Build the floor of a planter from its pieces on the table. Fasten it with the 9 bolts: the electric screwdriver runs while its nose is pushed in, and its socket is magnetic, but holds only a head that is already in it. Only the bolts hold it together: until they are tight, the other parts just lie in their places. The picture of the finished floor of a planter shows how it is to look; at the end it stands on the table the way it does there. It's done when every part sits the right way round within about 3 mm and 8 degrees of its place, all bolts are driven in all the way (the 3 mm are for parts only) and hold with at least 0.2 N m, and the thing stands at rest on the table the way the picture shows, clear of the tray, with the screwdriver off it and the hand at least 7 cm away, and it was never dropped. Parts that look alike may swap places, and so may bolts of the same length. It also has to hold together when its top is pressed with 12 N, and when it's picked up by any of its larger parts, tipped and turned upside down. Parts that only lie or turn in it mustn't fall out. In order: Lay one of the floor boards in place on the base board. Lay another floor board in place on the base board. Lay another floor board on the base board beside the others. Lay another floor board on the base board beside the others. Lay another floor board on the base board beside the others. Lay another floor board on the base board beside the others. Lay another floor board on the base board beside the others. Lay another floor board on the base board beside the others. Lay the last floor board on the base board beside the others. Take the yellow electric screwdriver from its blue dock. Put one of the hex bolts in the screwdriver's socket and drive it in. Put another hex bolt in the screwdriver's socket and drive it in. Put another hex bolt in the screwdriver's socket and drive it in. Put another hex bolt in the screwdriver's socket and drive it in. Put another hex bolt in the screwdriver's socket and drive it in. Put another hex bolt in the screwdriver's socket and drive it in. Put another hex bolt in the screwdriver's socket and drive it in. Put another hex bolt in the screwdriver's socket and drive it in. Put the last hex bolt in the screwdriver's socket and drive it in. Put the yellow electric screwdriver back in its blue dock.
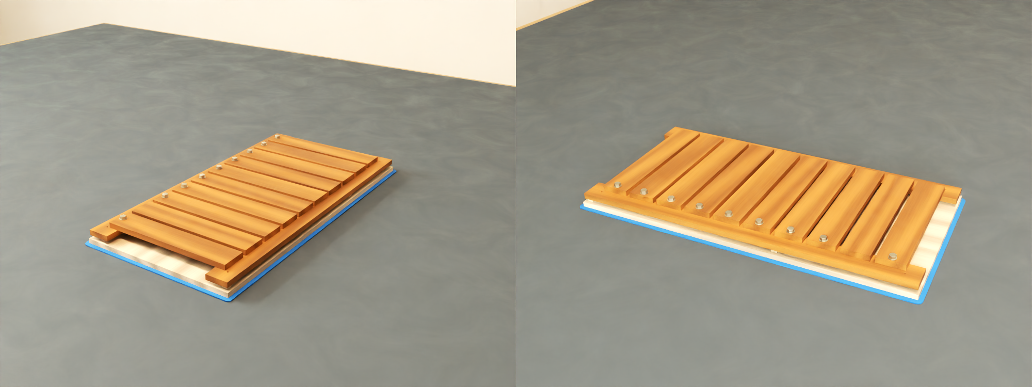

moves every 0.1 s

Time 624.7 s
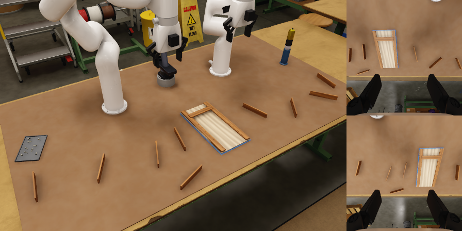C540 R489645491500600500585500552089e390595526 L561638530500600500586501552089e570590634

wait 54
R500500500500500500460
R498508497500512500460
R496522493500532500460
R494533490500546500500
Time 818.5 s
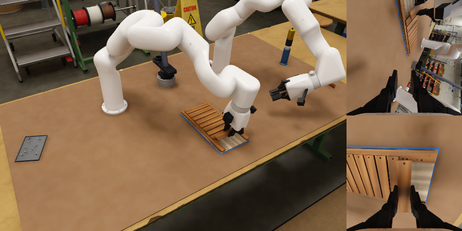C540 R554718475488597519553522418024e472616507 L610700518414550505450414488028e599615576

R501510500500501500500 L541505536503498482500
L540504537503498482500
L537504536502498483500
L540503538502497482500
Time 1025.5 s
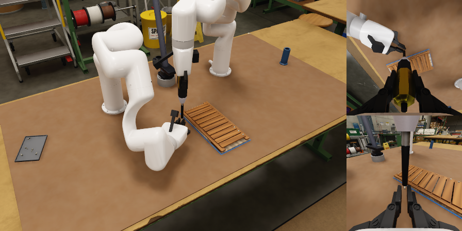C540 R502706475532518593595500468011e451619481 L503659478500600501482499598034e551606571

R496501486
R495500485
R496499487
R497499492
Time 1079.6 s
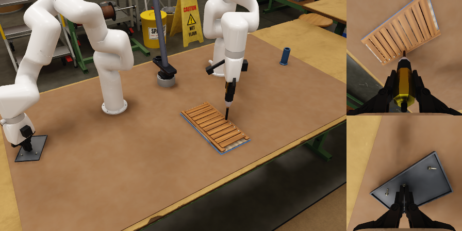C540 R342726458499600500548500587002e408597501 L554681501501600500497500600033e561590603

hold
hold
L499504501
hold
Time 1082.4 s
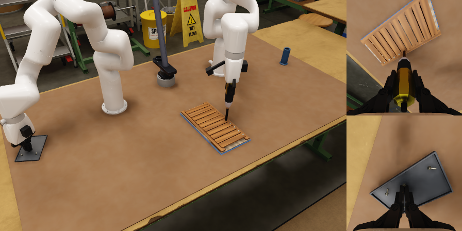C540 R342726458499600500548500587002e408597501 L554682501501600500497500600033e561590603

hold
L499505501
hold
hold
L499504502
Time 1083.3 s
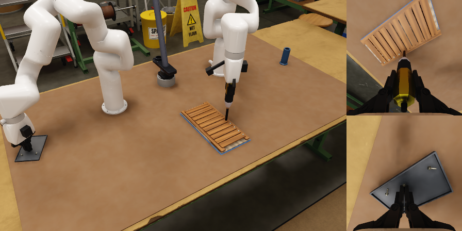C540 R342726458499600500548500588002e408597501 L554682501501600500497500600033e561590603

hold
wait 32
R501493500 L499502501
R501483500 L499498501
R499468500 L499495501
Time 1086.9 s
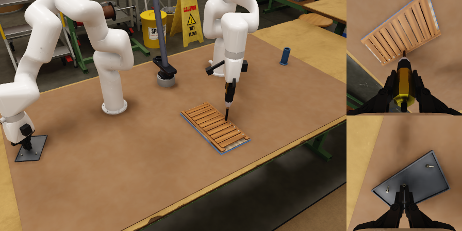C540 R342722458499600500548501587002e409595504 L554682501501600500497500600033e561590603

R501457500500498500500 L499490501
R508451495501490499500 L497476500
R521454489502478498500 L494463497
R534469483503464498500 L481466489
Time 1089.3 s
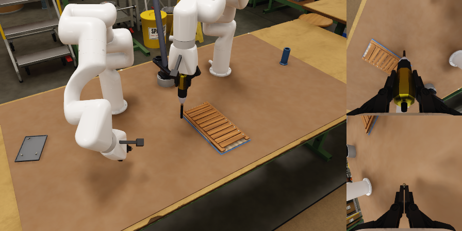C540 R453707439525576560513558420002e429602491 L503659478499600501406498534033e549605573

R550503524511470470500
R548502524511475467500e509524474
R548501523510479465500
R550501524510482463500
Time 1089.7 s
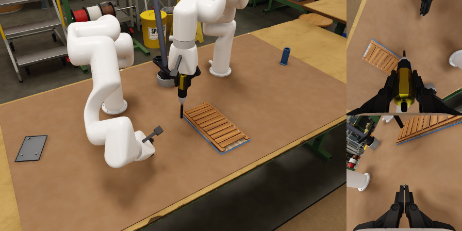C540 R474708450528553580567549445002e433611480 L503659478499600501406498534033e549605573

R549501524510484462500
R548501525509488463500
R545500526508491467500
R536501528506495475500 L500499500500499500500
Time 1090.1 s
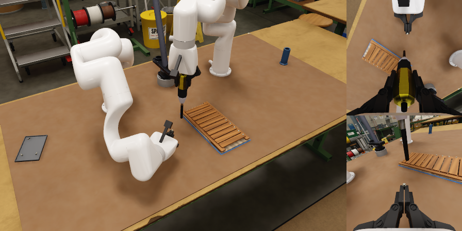C540 R494708460531526592593513465002e435623471 L503659478499600501406498534033e549605573

R526502532504497484500
R515502529
R512501529
R507500519
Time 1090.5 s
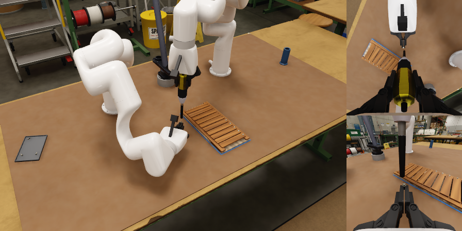C540 R502709473531517593595500468002e436622472 L503659478499600501406498533033e549605573

R502500508499500500500
L500498500
hold
hold
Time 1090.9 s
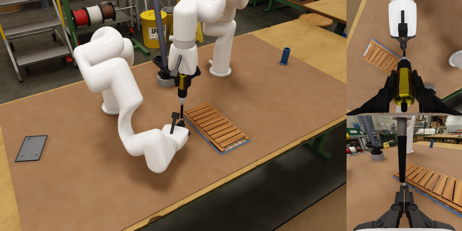C540 R503709475531518593595500468002e437621473 L503659478499600501406498534033e549605573

L500499500
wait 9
R499498500
R498495500
R498493500
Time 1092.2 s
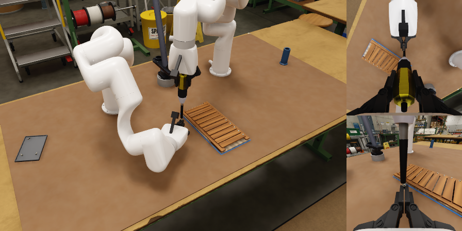C540 R502708475531518593595500468002e436620474 L503659478499600501406498534033e549605573

R499494500
hold
hold
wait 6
R500499501
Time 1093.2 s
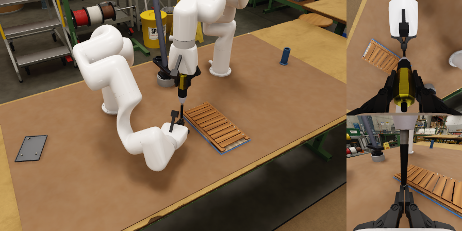C540 R502706475531518593595500468002e436620474 L503659478499600501406498534033e549605573

R501499501
R501498501 L500500500500508500500
R501499501 L499500500500519500500
R500499501 L499500500500526500500
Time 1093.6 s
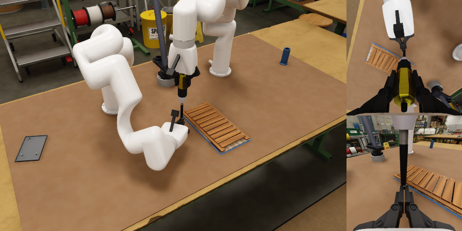C540 R502706476531519593595500468002e436619475 L503659478499600501413499550033e550605573

R499500500 L500501500500527500500
L500500500500527500500
L500500500500527500500
L499499501500527500500
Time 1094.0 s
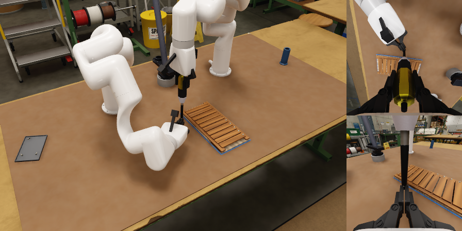C540 R502706476531518593595500468002e436619474 L503659478500600501440499580033e550606572

R500499500 L499499501500527500500
L500499500500527500500
L499499500500527500500
L499499500500527500500
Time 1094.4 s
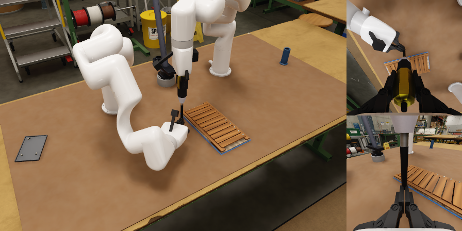C540 R502706476531518593595500468002e436619475 L503659478501600501476499597033e551606571

L499499500500526500500
L500499500500512500500
L500499501500494500500
L501499501500488500500
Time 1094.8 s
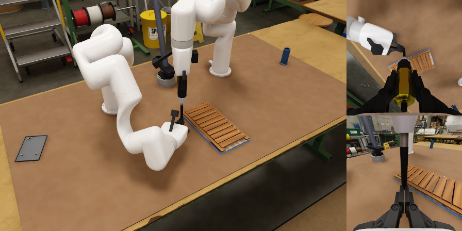C540 R502706476531518593595500468002e436619475 L503659478501600501485500599033e552606571

R501500500
L500498500
hold
hold
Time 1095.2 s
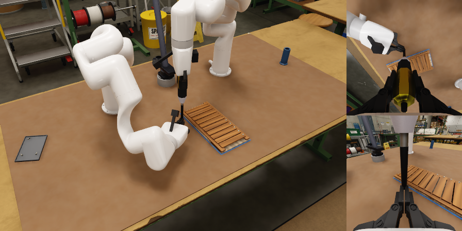C540 R502706476531518593595500468002e436619475 L503659478501600501483500598033e551606571

hold
hold
R500500500500500500514
R500500500500500500505
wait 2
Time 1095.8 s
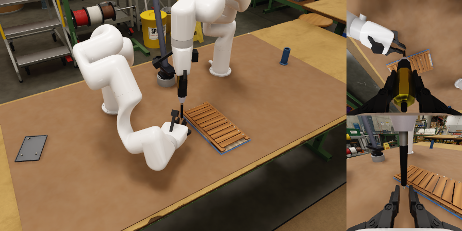C540 R502706476531518593595500468021e436619474 L503659478501600501483499598033e551606571

L500500500
hold
R499500499
R497501493
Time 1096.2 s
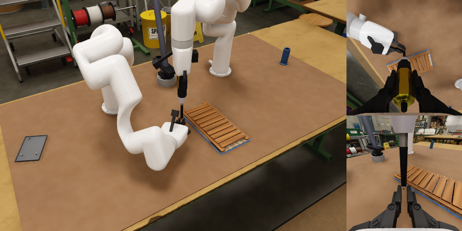C540 R502706476531518593595500468011e436619474 L503659478501600501483499598033e551606571

R494502487
R493501484
R495500486e501506496
R497500492
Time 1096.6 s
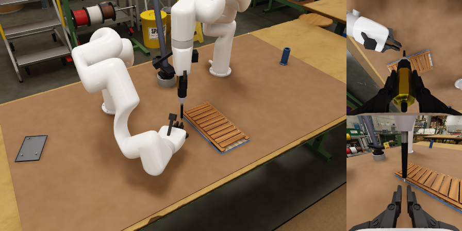C540 R500706470532518593595500468011e435622472 L503659478501600501483499598033e551606571

hold
hold
hold
hold
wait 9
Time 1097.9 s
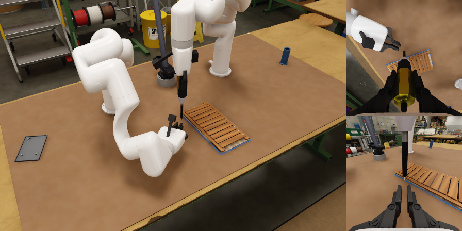C540 R499706469531518593595500468011e436622472 L503659478501600501483499598033e551606571

hold
hold
hold
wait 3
R499499499 L502499501
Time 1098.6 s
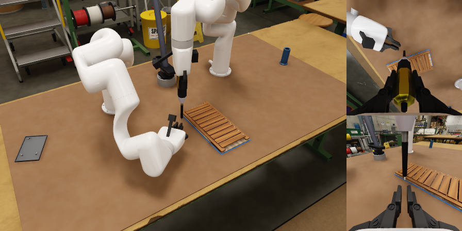C540 R499706469531518593595500468011e436622472 L503659478501600501483499598033e551606571

R496498489500500501500 L515501509500501500500
R490496478500501502497 L532504518500502500500
R476497470499502509500 L544504523500503501500
R463498469497504518500 L547505526501504500500
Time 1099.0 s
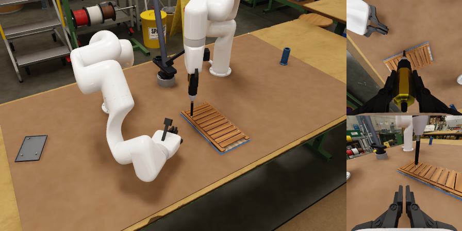C540 R493705460531522592594508466006e434624471 L516661486500600501486499599033e557598581

R453500470496506525500 L547505528500505500500
R449503473496508527500 L545505529500505500500
R448506476496509528500 L545504529500504500500
R450504477495510528500 L543503528501504499500
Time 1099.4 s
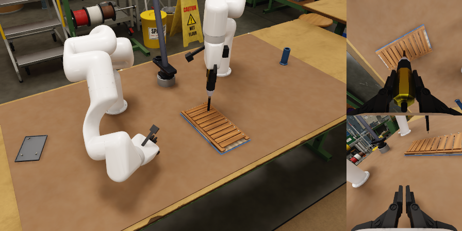C540 R472706449530540586579540454006e430619474 L535664498500600500493500600033e560591599

R450502478495512528500 L543505528501504499500
R448500477495514527500e496486511 L542511526501503500500
R449499478494516525500 L532520518500502500500
R451500480494517524500 L518527509
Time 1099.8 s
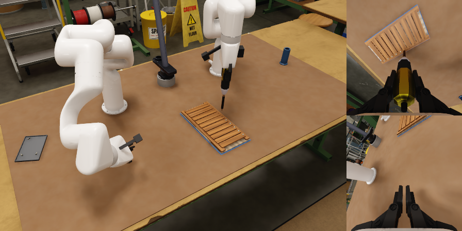C540 R450706439529558576547560435006e427613478 L550670507500600500497500600033e558589611

R449501484494519524500 L505527503
R447502488494520524500 L502520500
R448501492493521523500 L499509500500501500500
R449503497493521522500
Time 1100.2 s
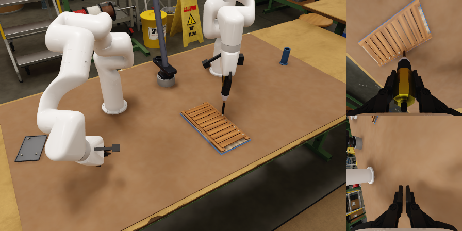C540 R428707434528574561503563422006e424606484 L550678508501600501498499600033e559589610

R447503501493522522500
R446502505493522522500 L500499499
R446501507493522521500
R447500508492523520500
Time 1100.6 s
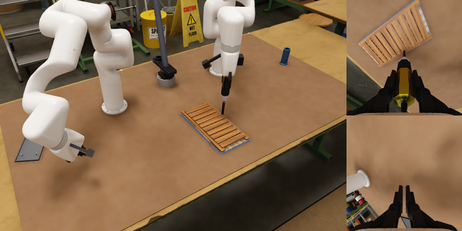C540 R405708436520587545460549423006e421599494 L550678508501600501498499600033e559589610

R447500512492524520500 L500498500
R449500516492523519500
R450502518491523516500
R451504518490524514500
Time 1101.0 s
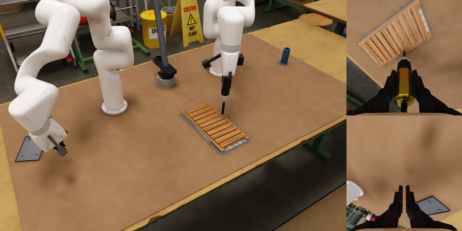C540 R383708442511595528425526439006e418594505 L550678508501600501498499600033e559589610

R450503520490525512500
R450501522489525510500
R450500522488525509500
R453503522488525508500
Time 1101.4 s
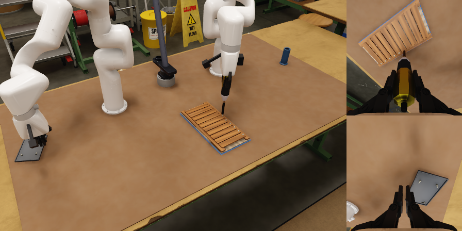C540 R362709451504599510405507469006e414591515 L550678508501600501498499600033e559589610

R461511518490521506500
R469519514492516504500
R483527508496509503500
R493527502
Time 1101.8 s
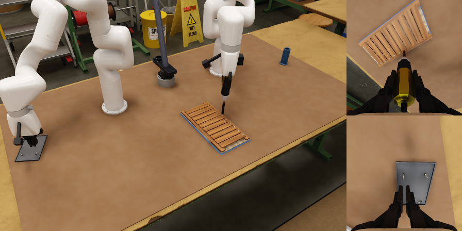C540 R351717456500600500401500488006e412591513 L550678508501600501498499600033e559589610

R501519499
hold
R500501499499500500500
R501501499
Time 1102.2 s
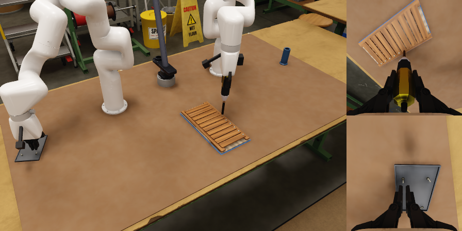C540 R351721456500600500401500488006e411593509 L550678508501600501498499600033e559589610

hold
hold
hold
hold
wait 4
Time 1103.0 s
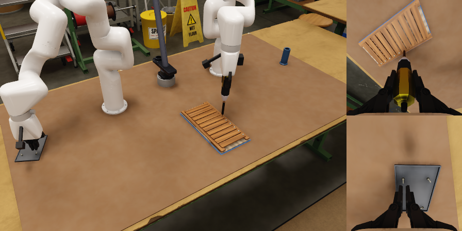C540 R351721456500600500401500488006e411593509 L550678508501600501498499600033e559589610

hold
hold
hold
hold
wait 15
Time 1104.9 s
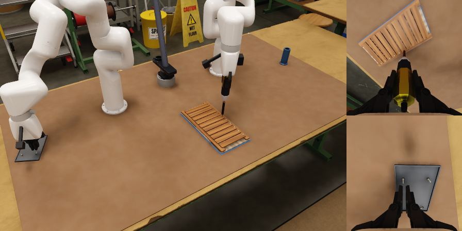C540 R351721456500600500401500488006e411593509 L550678508501600501498499600033e559589610

hold
hold
hold
hold
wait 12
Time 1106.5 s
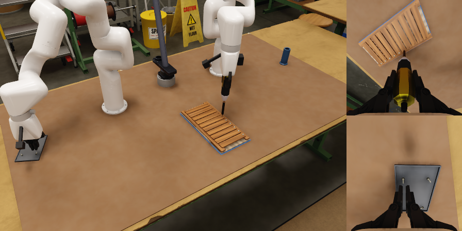C540 R351721456500600500401500488006e411593509 L550678508501600501498499600033e559589610

hold
hold
hold
hold
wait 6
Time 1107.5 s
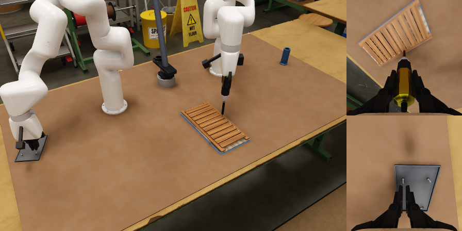C540 R351721456500600500401500488006e411593509 L550678508501600501498499600033e559589610

hold
hold
hold
R500500500501500500500
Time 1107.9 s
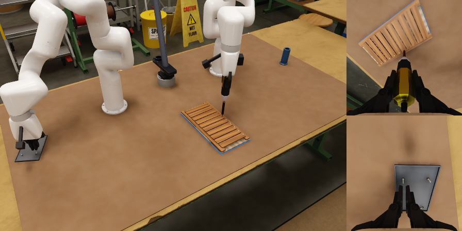C540 R351721456500600500401500488006e411593509 L550678508501600501498499600033e559589610

R501503499509500501500 L499499499
R502505497517499502500 L499500499
R504506496517499502500 L499500499
R501506499512500502500
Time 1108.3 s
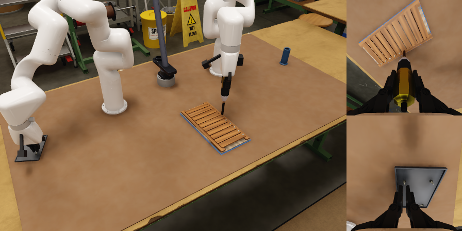C540 R352723455497598519401500488006e413596501 L550678507501600501498499600033e559589610

R500506500 L500499500
R500505499 L500500500
R499503500 L500502501
L500502501
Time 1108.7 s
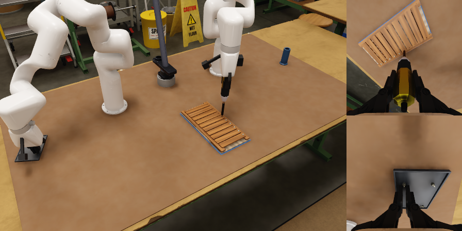C540 R352724455497598522401499487006e413598497 L550679507501600501498499600033e559589610

R500502500 L500501501
hold
hold
hold
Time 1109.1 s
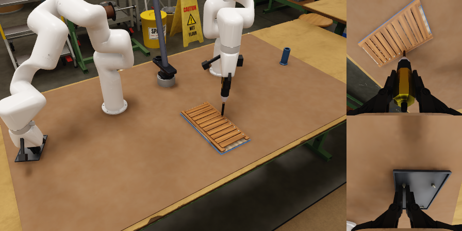C540 R352725455497598522401499487006e413598497 L550679507501600500498500600033e559589610

hold
hold
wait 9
L500500500
R500501500 L500502500
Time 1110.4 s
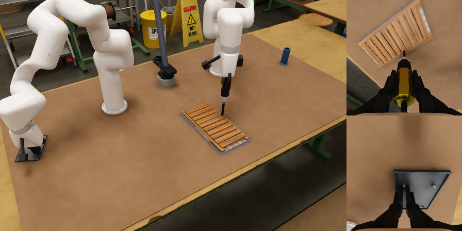C540 R352725455497598522401499487006e413598497 L550679507501600500498500600033e559589610

Re503502496 L500503500
L500503501
L500503500
R500501500 L500503500
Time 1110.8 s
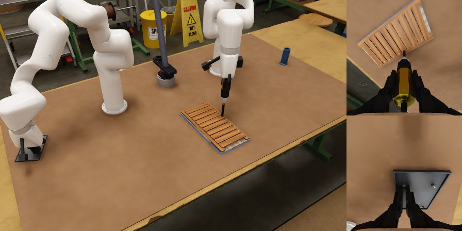C540 R352725455497598522401500487006e414598496 L550680507501600501498500600033e559589609

L500504500
L500505501
hold
hold
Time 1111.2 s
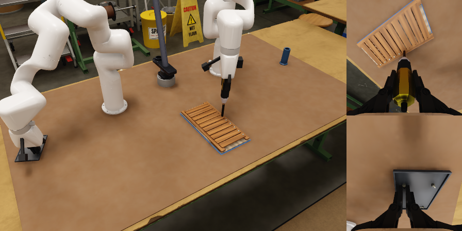C540 R352725455497598522401500487006e414598496 L550681507501600501498499600033e559589609

hold
L499504501
L499505501
hold
